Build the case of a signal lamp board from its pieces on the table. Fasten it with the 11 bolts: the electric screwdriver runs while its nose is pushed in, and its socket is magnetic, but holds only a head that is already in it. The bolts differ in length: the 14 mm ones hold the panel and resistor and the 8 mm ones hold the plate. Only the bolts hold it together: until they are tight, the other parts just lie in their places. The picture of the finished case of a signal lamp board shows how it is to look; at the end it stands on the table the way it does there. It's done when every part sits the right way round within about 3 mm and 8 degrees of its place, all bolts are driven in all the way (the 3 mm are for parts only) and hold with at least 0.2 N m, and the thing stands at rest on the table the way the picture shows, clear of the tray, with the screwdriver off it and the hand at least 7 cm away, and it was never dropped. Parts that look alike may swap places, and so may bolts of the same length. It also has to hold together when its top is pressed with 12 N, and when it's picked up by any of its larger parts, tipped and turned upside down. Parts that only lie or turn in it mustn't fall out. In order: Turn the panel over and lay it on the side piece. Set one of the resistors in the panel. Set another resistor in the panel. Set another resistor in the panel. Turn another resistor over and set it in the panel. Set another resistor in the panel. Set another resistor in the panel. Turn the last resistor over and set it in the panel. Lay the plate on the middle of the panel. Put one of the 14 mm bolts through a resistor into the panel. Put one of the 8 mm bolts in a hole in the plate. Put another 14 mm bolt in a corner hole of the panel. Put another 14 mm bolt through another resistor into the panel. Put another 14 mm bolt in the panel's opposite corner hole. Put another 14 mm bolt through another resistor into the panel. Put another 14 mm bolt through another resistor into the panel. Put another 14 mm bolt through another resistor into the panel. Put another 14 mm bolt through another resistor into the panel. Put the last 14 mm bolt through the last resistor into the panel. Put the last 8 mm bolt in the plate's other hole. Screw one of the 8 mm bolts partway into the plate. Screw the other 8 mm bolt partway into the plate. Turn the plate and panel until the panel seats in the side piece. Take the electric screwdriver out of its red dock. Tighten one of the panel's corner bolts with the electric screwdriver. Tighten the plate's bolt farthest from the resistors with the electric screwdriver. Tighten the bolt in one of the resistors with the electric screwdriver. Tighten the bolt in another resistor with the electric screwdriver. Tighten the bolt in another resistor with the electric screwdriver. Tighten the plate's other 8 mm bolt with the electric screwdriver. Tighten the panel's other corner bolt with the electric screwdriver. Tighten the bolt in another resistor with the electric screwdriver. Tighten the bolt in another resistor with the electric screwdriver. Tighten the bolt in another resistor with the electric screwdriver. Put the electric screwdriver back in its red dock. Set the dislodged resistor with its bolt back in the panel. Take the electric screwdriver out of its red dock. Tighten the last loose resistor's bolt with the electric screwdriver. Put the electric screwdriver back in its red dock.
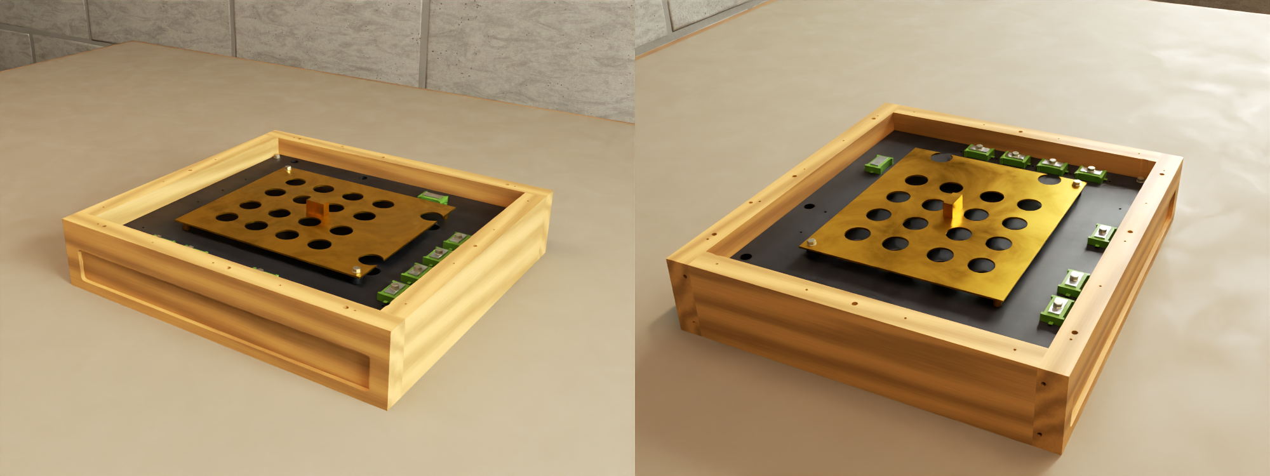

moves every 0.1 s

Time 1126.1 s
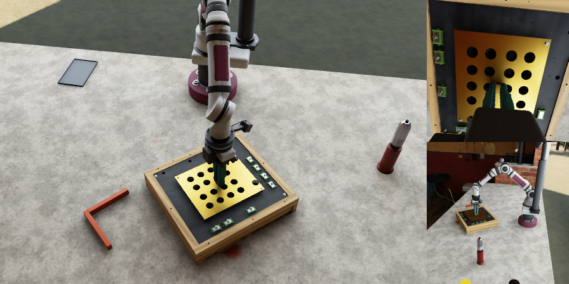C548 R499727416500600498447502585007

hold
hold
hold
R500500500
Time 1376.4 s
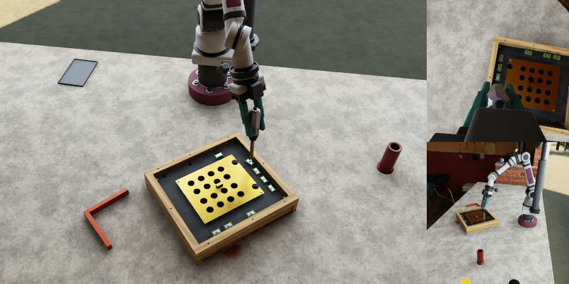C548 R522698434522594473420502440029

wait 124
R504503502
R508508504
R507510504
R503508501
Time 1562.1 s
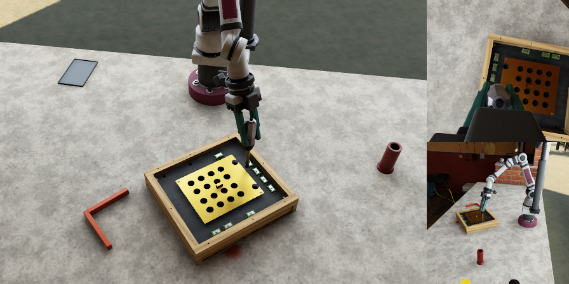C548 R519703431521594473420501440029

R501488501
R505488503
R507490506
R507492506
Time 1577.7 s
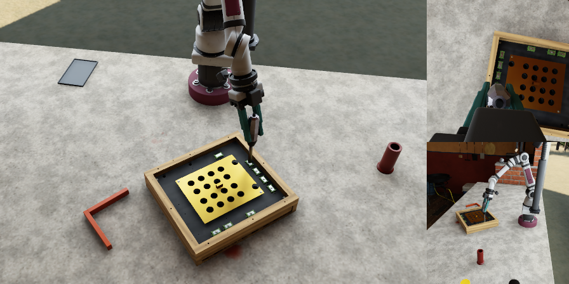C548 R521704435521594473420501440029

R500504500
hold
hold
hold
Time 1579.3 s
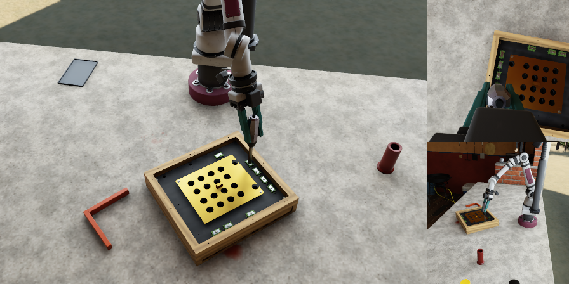C548 R521705435521594473420501440029

hold
hold
hold
hold
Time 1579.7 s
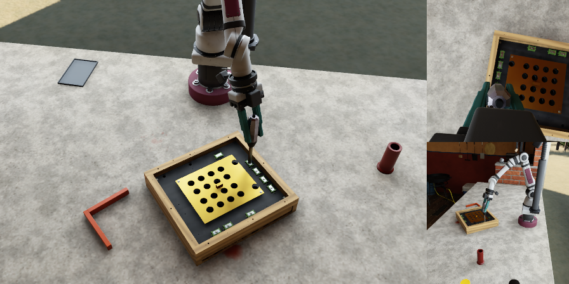C548 R521705435521594473420501440029

R500501500
R500499500
R501498500
hold
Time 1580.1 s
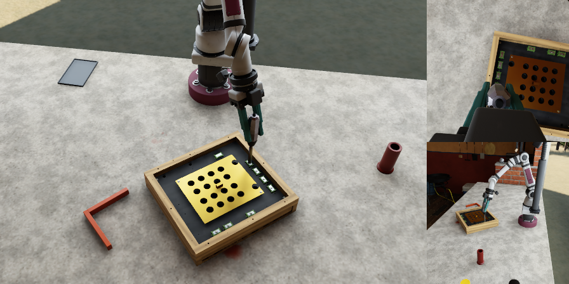C548 R522704435521594473420501440029

hold
hold
hold
hold
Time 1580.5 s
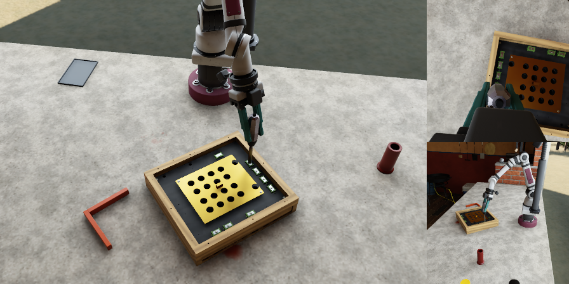C548 R522704435521594473420500440029

hold
hold
hold
hold
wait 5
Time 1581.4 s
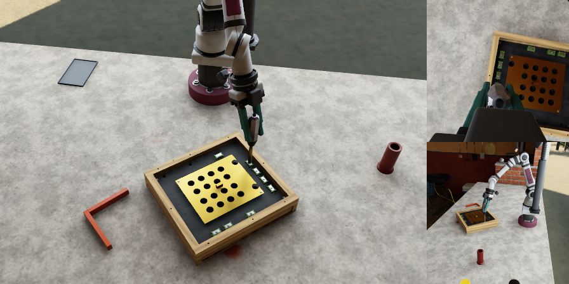C548 R522704435521594473420500440029

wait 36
R500499500
R500498500
R500496499
R500494499
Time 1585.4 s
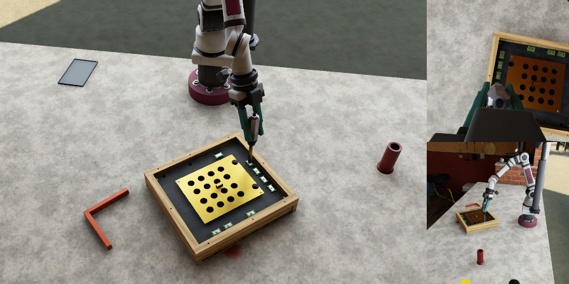C548 R522703435521594473420501440029

R500492500
R500490500
R502482500
R507473500500499500500
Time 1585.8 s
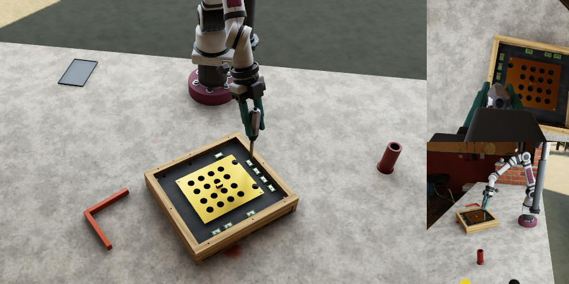C548 R522699435521594473420501440029

R521477499500495500500
R538487498500492499500
R548494498500490499500
R552495498500489499500
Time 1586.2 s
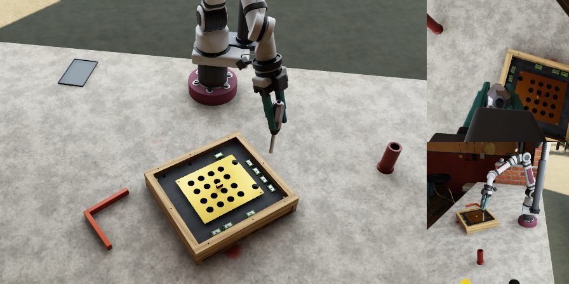C548 R538692435523594476428500431029

R553495500500488499500
R554495501499488498500
R554495502499489498500
R553496503500489498500
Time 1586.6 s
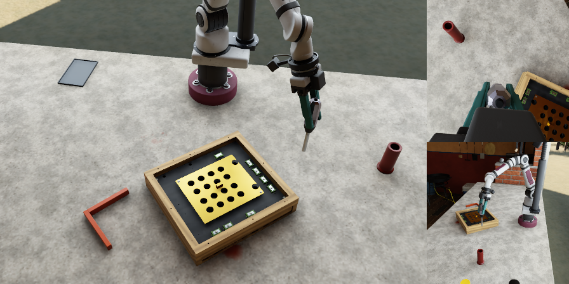C548 R561690436528594480440501420029

R554496503500489498500
R554495503500489498500
R554494504500489499500
R556494506499488499500
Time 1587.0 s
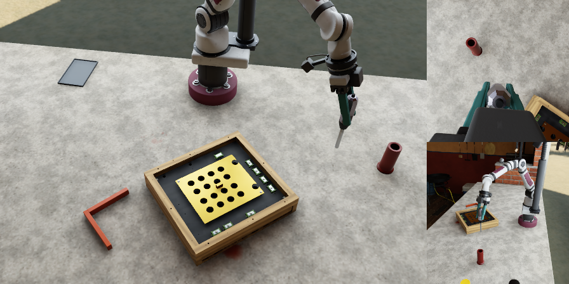C548 R584688438531594485454501411029

R557495507499488498500
R557497507500489498500
R557498507500489498500
R557498507500489498500
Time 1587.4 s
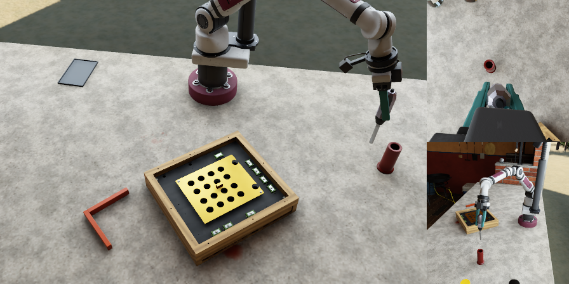C548 R605687441533594490467502406029

R553499507499490498500
R546501507499491498500
R531507505500494498500
R515514501
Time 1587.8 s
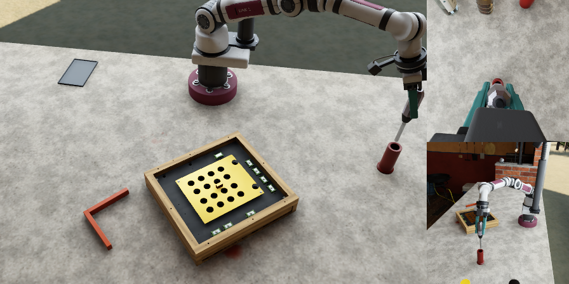C548 R623689444535593494479502402029

R504517499
R500517500
R499516500
R499517499
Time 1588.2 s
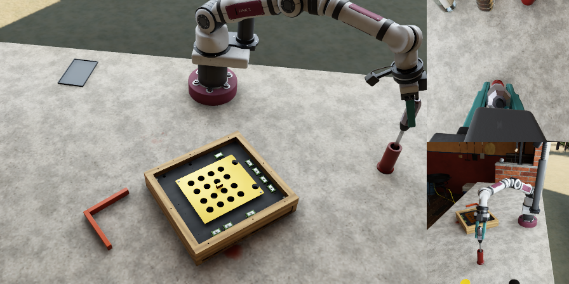C548 R624697444536593494479502402029

R500520499
R500522499
R500524499
R500525499
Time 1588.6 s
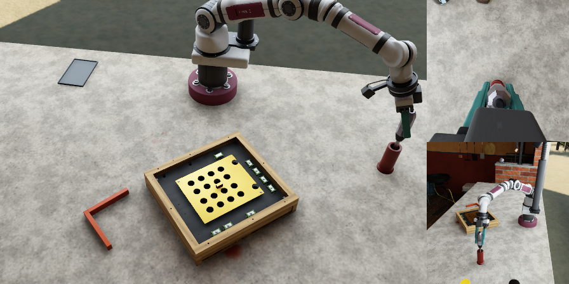C548 R624707443536593494479502402029

R500521500
R500516500
R500509500
hold
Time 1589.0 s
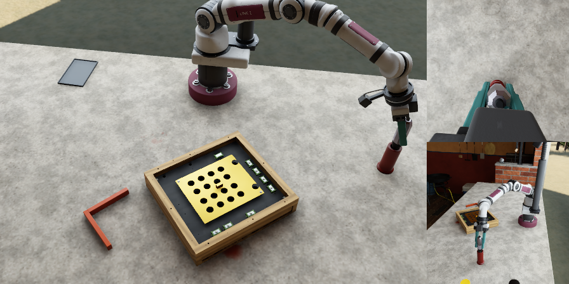C548 R624713443536593494479502402029

hold
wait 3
R499500500
R499501500
R500502500
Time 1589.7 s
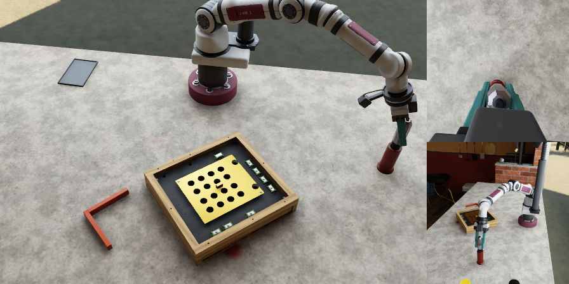C548 R624713443536593494479502402029

R500504500
R500504500
R499504500
R500504500
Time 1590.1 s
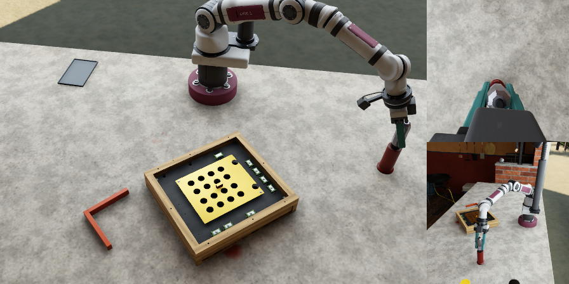C548 R624715443536593494479502402029

R500498500
hold
hold
R500499500
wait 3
R500500500500500500521
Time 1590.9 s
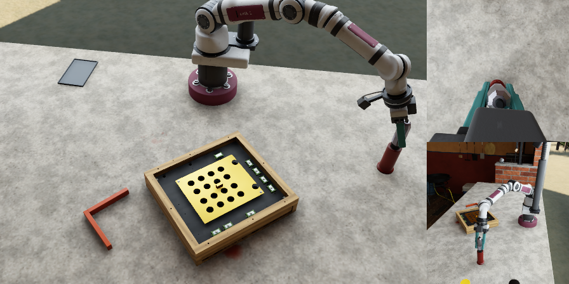C548 R624714443536593494479502402029

hold
hold
hold
R500498500
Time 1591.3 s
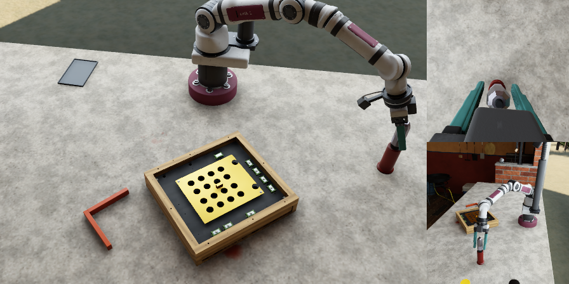C548 R624714443536593494479502402050

R500494500
R500488500
R500480499
R500474499
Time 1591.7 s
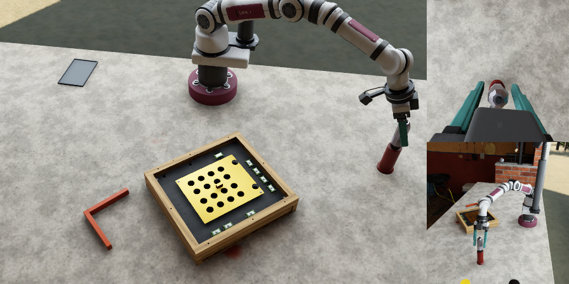C548 R624711443536593494479502402050

R500470500
R501469500
R501471500
R500477500
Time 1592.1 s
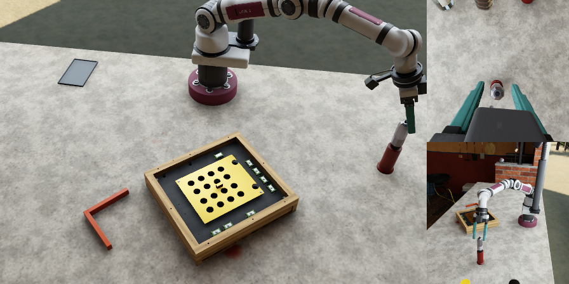C548 R624698443536593494479502402050

R500484500
R500491500
hold
hold
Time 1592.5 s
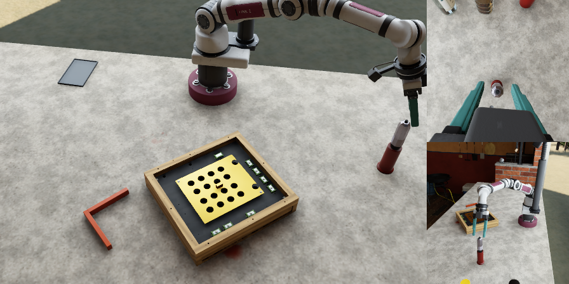C548 R624692443536593494479502402050

hold
hold
hold
hold
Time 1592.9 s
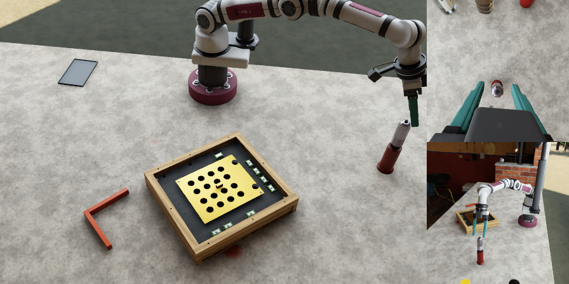C548 R624692443536593494480502402050

hold
hold
hold
hold
